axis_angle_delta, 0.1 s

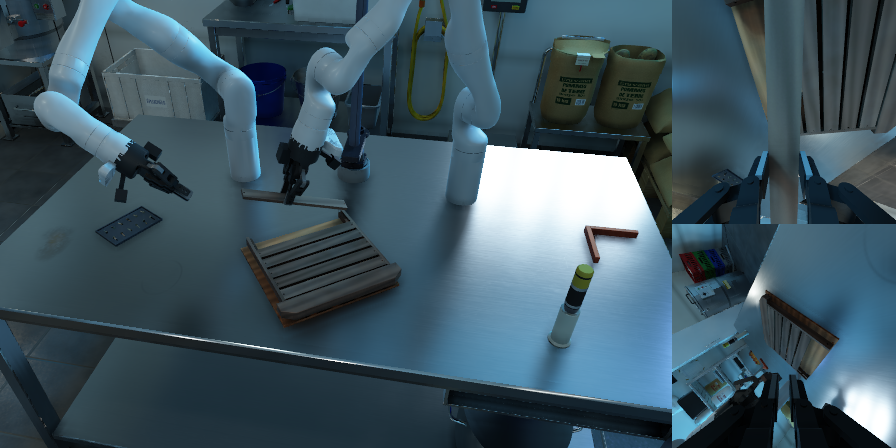R 479 -322 219, 0 83 -56, -52 -48 -70, 11. L 395 -92 191, 9 -33 -94, 89 45 -7, 30. Camera 1415 219 914, -78 -15 -61, -19 98 0

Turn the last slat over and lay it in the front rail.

right position: -1.0 -1.8 -0.6; rotation: -0.55 -0.67 0.50 9.0
left position: -1.9 -0.5 -2.1; rotation: 0.93 -0.04 0.37 9.4; gripper: 2.1
